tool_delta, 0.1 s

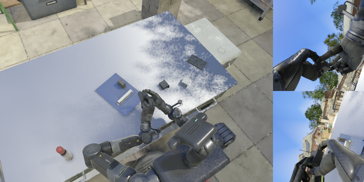R 104 1030 550, -86 -48 -18, -27 14 95, 74, tips 15 3 124, 23 91 125, 6 91 126, -10 40 66, -21 39 59. L 96 1019 530, -30 12 95, -43 87 -25, 24, tips 14 -27 124, 24 -66 125, 6 -67 125, -10 -43 56, -22 -42 51. Base. Camera 1244, 4 87 50, 100 -4 0

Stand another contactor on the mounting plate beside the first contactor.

R500500500500500500481t500511500i500489500m500489500r500500500l500500499 L500500500500500500485t501486496i499506498m500507498r500500500l501501501 B500500500
